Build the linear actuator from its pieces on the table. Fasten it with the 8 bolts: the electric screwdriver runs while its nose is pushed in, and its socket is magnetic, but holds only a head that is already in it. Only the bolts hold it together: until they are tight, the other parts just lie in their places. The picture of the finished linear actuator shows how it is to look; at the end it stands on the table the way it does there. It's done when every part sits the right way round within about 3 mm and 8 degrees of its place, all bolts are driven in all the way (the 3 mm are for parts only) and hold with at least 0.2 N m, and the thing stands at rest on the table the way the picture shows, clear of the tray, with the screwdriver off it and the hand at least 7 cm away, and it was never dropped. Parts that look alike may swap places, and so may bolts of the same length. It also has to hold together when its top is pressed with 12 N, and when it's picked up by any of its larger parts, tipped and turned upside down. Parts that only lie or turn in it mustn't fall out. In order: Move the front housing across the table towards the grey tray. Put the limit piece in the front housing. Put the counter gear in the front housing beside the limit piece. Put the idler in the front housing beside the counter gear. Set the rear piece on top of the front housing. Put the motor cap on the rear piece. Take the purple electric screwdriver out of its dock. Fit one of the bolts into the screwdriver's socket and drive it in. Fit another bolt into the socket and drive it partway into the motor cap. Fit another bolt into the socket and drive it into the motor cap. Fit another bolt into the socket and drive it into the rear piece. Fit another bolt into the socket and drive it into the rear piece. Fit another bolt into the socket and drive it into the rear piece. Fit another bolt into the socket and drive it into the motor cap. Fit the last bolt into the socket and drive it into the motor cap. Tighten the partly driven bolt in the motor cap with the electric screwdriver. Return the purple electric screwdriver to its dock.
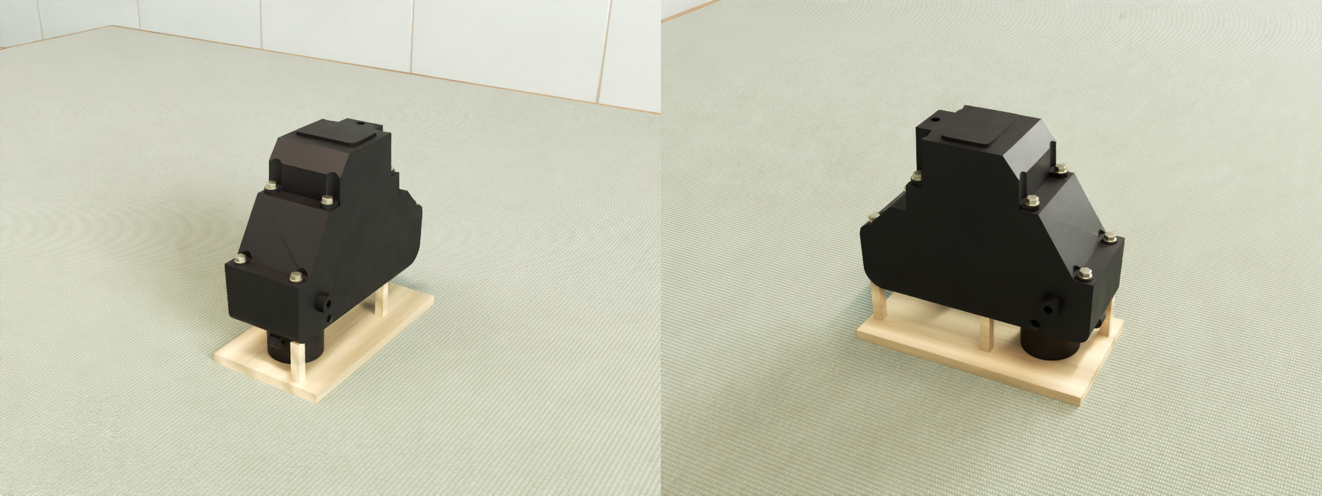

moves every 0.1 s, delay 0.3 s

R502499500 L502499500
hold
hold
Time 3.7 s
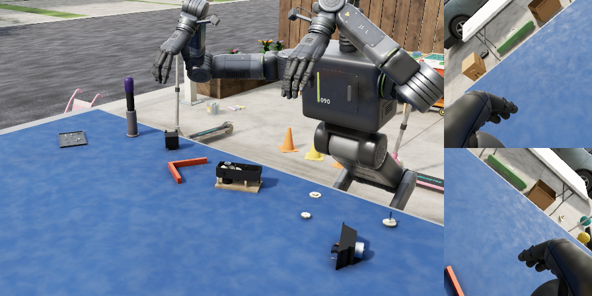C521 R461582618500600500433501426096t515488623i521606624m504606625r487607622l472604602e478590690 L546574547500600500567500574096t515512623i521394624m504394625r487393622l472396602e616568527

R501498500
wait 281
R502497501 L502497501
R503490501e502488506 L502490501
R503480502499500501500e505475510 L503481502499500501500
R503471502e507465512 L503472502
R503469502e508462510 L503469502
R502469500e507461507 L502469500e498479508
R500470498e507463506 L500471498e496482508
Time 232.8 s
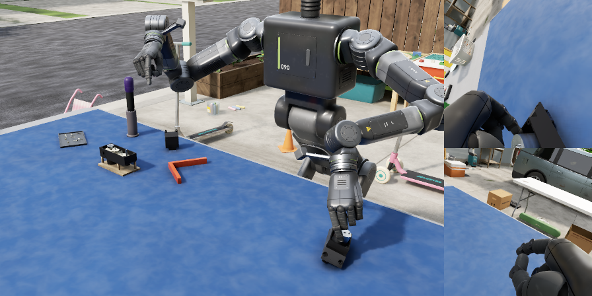C521 R446586613524591466454480413000t533578594i529610622m505540564r490538559l478538554e457603704 L565644487519598493532500595019t514477625i515432625m507455563r490457556l478459551e637585543

hold
hold
hold
hold
Lt502482495
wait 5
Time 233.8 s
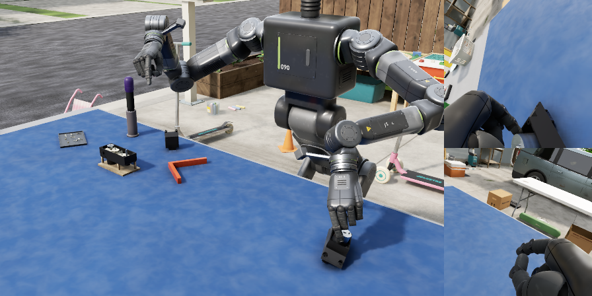C521 R446586613524591466454480413000t533578594i529610622m505540564r490538559l478538554e457603704 L565644487519598493532500595019t515477624i515432625m507455563r490457556l478459551e637585543

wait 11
L500499501t501489498i502510498
Lt500498500i500502500
Lt500501500i500499500
Lt500501500i500498500
Lt500501500i500497500
Lt500501500i500497500
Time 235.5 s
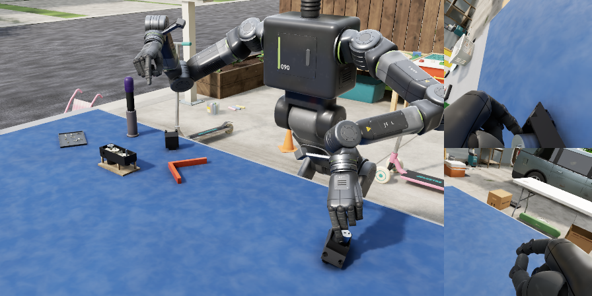C521 R447586613524591466454480413000t533578594i529610622m505540564r490538559l478538554e457603704 L565644487519598493532500595021t515479625i515432625m507455563r490457556l478459551e637585543

Lt500506499i500493500m500501503r500501502l500501501
Lt500511499i500489500m500501507r500501504l500501503
Lm500502507r500503505l501502507
Lt500504500m499500506r500501506
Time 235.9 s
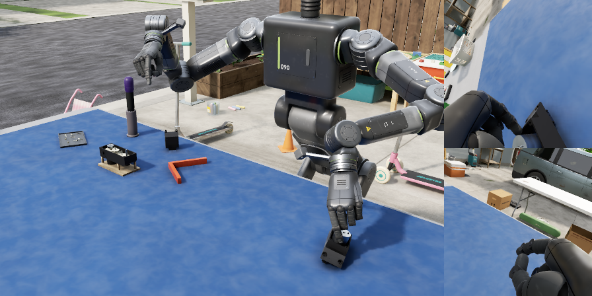C521 R446586613524591466454480413000t533578594i529610622m505540564r490538559l478538554e457603704 L565644487519598493532500595025t515481625i515428625m507455563r490457556l478459551e637585543

Lt500499500m499500504l500500503
Lm500499503r500499503l500500502
L500497501m500500502r500500502l500500502
L500494501r500500502
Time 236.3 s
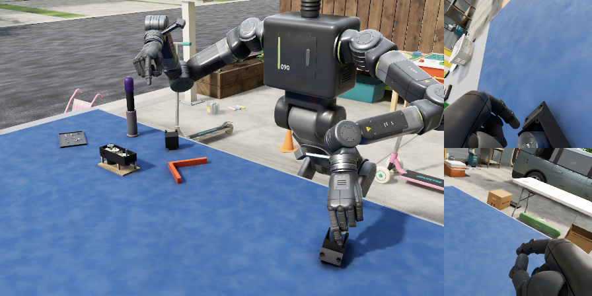C521 R446586613524591466454480413000t533578594i529610622m505540564r490538559l478538554e457603704 L565644487519598493532500595038t515491624i515418625m506457571r490460563l479461557e637585543

L500487501
L501480500500502500500
L501477500500505500500r500501501
L501482501500511501500
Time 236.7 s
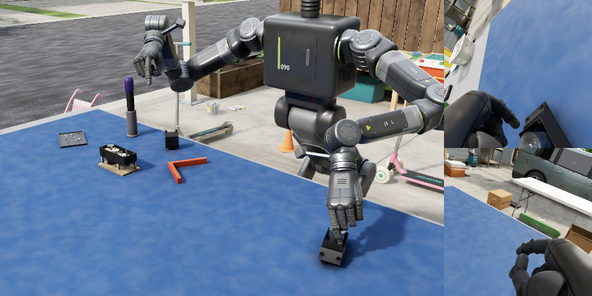C521 R446586613524591466454480413000t533578594i529610622m505540564r490538559l478538554e457603704 L565643487519598493532500595037t515489624i515418625m506457574r490459565l479461559e637585543

L500490502500517502500
L501496501500520503500
L502499501501520503500
L501499501501520502500
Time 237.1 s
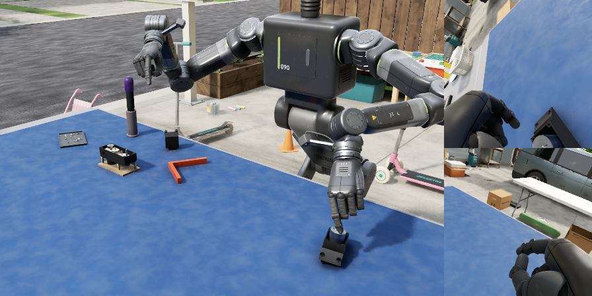C521 R446586613524591466454480413000t533578594i529610622m505540564r490538559l478538554e457603704 L565635487518598491542500591037t515489624i515418625m506457574r490460566l479461559e639582543

L501499501501520502500
L501499501501520502500
L501499501501520503500
L500499501500520503500
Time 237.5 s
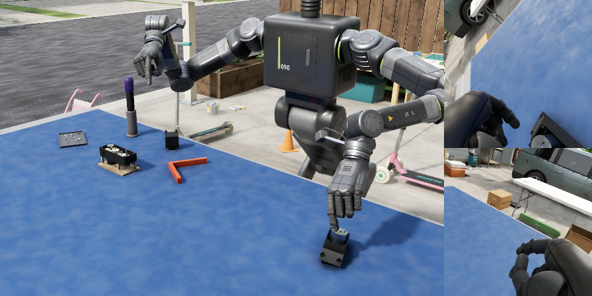C521 R447586613524591466454480413000t533578594i529610622m505540564r490538559l478538554e457603704 L565635487512599488566501575037t515489624i515418625m506457574r490460566l479461559e645579545

L501499500500519503500
L501499500500520502500
L501499500501520502500
L501499501501520502500
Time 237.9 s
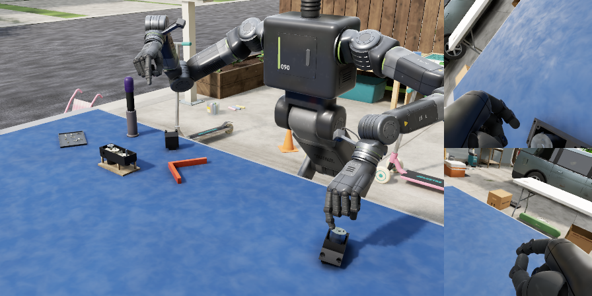C521 R447586613524591466454480413000t533578594i529610622m505540564r490538559l478538554e457603704 L565635487505599487584503555037t515489624i515418625m506457574r490460566l479461559e649577547

L501499501500520503500
L501499501500520503500
L500499501500520502500
L500499501501520502500e490504495
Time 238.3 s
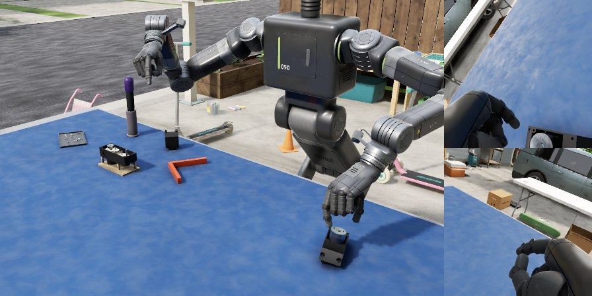C521 R447586613524591466454480413000t533578594i529610622m505540564r490538559l478538554e457603704 L565635487499599487595505531037t515489624i515418625m506457574r490460566l479461559e649577547

L500499501501520502500
L501499500500520502500
L500499501500520502500
L501499500500520502500
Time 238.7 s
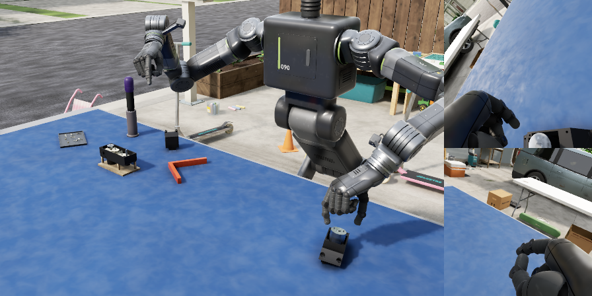C521 R447586613524591466454480413000t533578594i529610622m505540564r490538559l478538554e457603704 L565635487492599489600509504037t515489624i515418625m506457574r490460566l479461559e647579546

L500498500500517502500
L500499501501513502500
L500499501501508501500
hold
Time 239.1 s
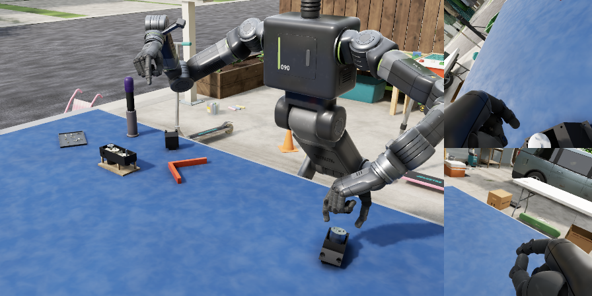C521 R447586613524591466454480413000t533578594i529610622m505540564r490538559l478538554e457604704 L564635487486599492597512477037t515489624i515418625m506457574r490460566l479461559e641582544

hold
hold
hold
hold
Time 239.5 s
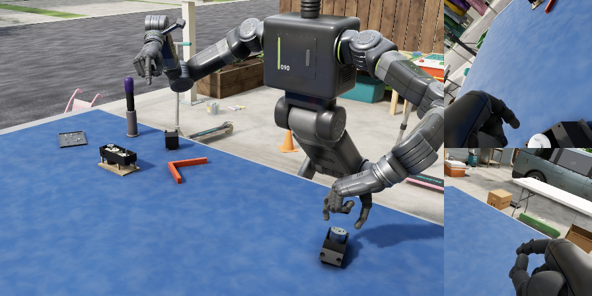C521 R447586613524591466454480413000t533578594i529610622m505540564r490538559l478538554e457604704 L564635487484599495594513468037t515489624i515418625m506457574r490460566l479461559e636583542

Li500499500m500500501
Lt500505501i501494501m500499510r500500503l500501501
Lt500513501i503489501m499492529r500501520l502504511
Lt500518500i505481500m498466546r498478548l500493536
Lt500518498i505483498m498446538r496443550l495462547
Lm499452520r497440531l491434529
Lm500473504r500460507l493449508
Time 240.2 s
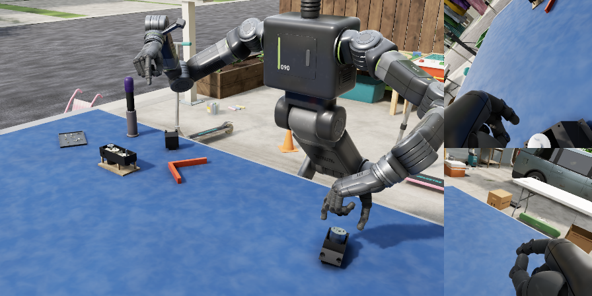C521 R447586613524591466454480413000t533578594i529610622m505540564r490538559l478538554e457604704 L564635487484599494594513468052t515498625i517409626m505454596r490462580l480464567e636583542

Lm500486500r501484498l499475495
Lr501491499l500490495
Lr500494499
hold
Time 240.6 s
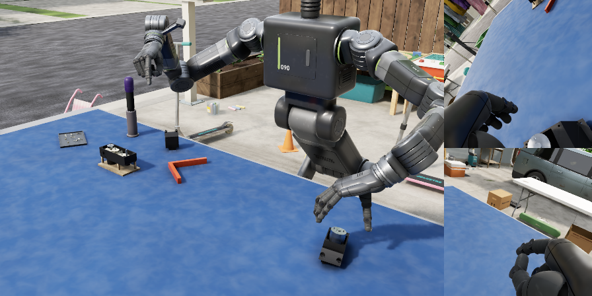C521 R447586613524591466454480413000t533578594i529610622m505540564r490538559l478538554e457604704 L564635487484599494594513468096t515512623i521394624m504400626r487401623l472404606e636583542

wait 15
L500499502t500498501i500502501m500502500r500503500l500502501
L500502502499501500500t500492501i500507501m500508499r500508500l500507503
L500506503499502500500t500489502i500511501m500511500r500512500l500509504
L499512504500504500500t500486501i500512500m500512500r500512500
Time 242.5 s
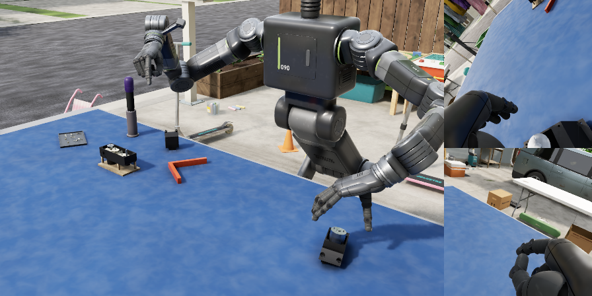C521 R447586613524591466454480413000t533578594i529610622m505540564r490538559l478538554e457604704 L564635487484599494594513468096t515512623i521394624m504394626r488394621l472398604e636583542

L498517506500505499500t500497501i500500501m500499500r500504500l499498499
L497520505500504499500t500491500i500503501m500501500r500502500l499497499
L498520504t501480500i500510501m500504500r500501500l499497499
L497519502500501500500t501471499i499517500m500509500r500502500
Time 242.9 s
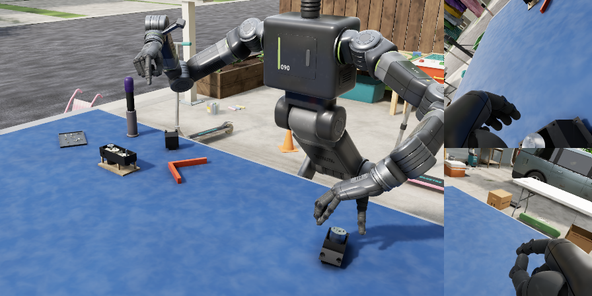C521 R447586613524591466454480413000t533578594i529610622m505540564r490538559l478538554e457604704 L564639488484599495593513464077t515499626i521408626m504406625r488407621l473410609e636584542

L497518502t501476497i499513499m500508499l500499500
L497516502t501485496i500510498m500508499r500506500l500504501
L498513501t499516498i501497498m500502500
L498509501t499525499i501491499m500496501r500499500l500499500
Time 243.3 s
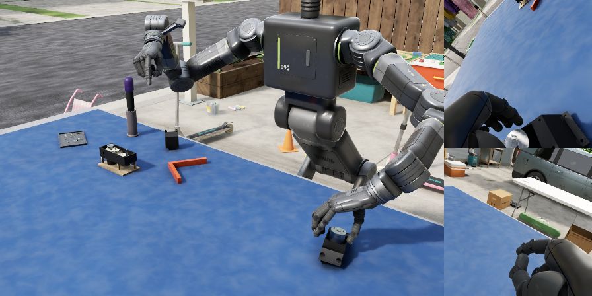C521 R447586613524591466454480413000t533578594i529610622m505540564r490538559l478538554e457604704 L563647489485599495592512462050t516479626i521418627m504411625r488408621l472408608e633588542

Lt500527498i500489499l500496499
L500499500t500510500i500494500m500496500
Lt500496500i500504500m500503499r500503500l500504501
Lt500492501i500507501m500505500r500505500l500504501
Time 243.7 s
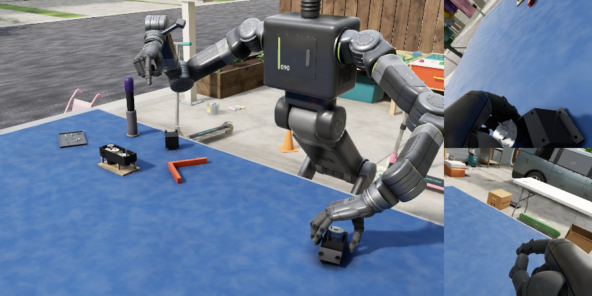C521 R446586613524591466454480413000t533578594i529610622m505540564r490538559l478538554e457604704 L562652489485599495592512462068t515495624i521412625m504412625r488411622l472409609e630591543

Lt500494500i500507500m500505500r500505500l500505501
Lt500495500i500506500m500505500r500505500l500505500
Lt500495500i500505500m500505500r500505500l500505500
Lt500494500i500505500m500505500r500505500l500504500
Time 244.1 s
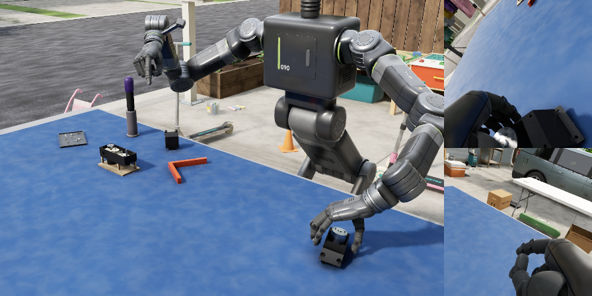C521 R447586613524591466454480413000t533578594i529610622m505540564r490538559l478538554e457604704 L562652489485599495592512462067t515496624i521414625m504414625r488413622l472412609e630591543

Lt500494500i500505500m500505500r500505500l500504500
Lt500495500i500505500m500505500r500505500l500504500
Lt500495500i500505500m500505500r500505500l500504500
Lt500495500i500505500m500505500r500505500l500504500
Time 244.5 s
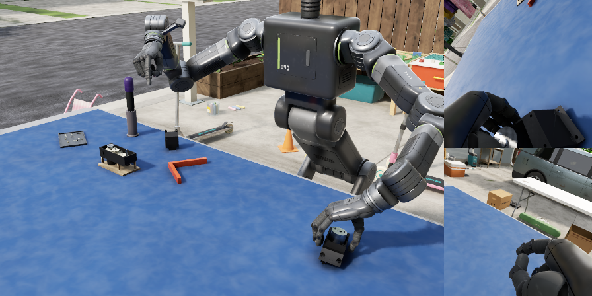C521 R446586613524591466454480413000t533578594i529610622m505540564r490538559l478538554e457604704 L562652489485599495592512462054t515489624i521421625m504420625r488419622l472418609e630591543

Lt500499500i500501500m499500500r500506500l500505500
Lt501489499i500505499m500502499r500501500
Lt502478496i500510498m500505498r500503499
Lt502469493i499515497m501508498r500504499
Lt502471493
